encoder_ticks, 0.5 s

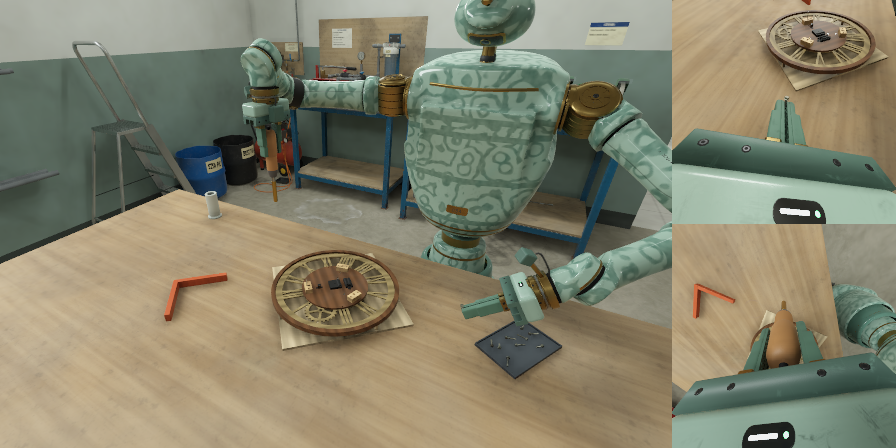R joints 92 76 -60 105 154 -147 7, 424 -435 309, 0 -1 -100, -99 15 0, 35. L joints 54 51 -69 99 -80 34 -79, 516 117 86, 30 -82 -50, -95 -22 -21, 2. Torso joints 287. Base. Camera 1099 160 578, -75 -45 -49, -51 86 -1
3092,2917,1364,3247,3796,376,2129,35,2667,2630,1259,3170,1137,2440,1145,2,287,0,0,2048

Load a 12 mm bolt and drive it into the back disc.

3176,2748,1257,3293,3771,450,2298,24,2485,2511,1452,3093,1387,2452,932,0,288,0,0,2048
